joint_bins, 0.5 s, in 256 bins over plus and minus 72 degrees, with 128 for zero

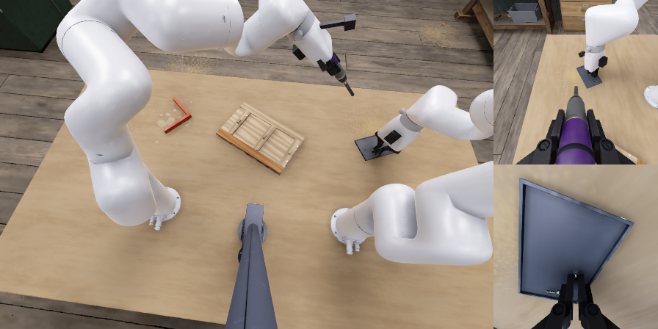R joints 86 -15 -114 147 -15 40 33, 369 -461 31, -14 16 -98, -74 -67 0, 6. L joints 58 14 -17 100 58 45 -82, 472 -181 314, 0 -74 -67, -100 0 0, 29. Camera -100 7 785, 41 5 -91, 12 -99 0

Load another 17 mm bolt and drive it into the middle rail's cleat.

130 126 126 126 126 129 129 23 128 128 128 128 128 128 128 0
